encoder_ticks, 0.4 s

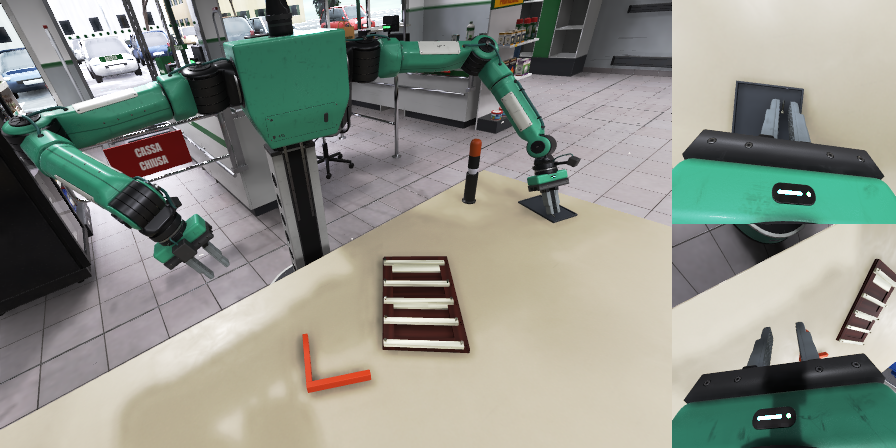R joints 77 77 -93 112 -77 64 -152, 483 -356 190, 0 41 -91, 0 91 41, 33. L joints 75 77 -120 75 122 -19 -33, 544 665 24, 49 -7 -87, -15 -99 0, 13. Torso joints 694. Base. Camera 1122 -288 643, -79 28 -55, 40 91 -11
2924,2926,992,3319,1174,2771,322,33,2907,2925,683,2900,3439,1836,1676,13,694,0,0,2048

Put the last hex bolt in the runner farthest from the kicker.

2924,2926,992,3320,1174,2771,322,32,2890,2919,693,2891,3456,1841,1660,13,694,0,0,2048
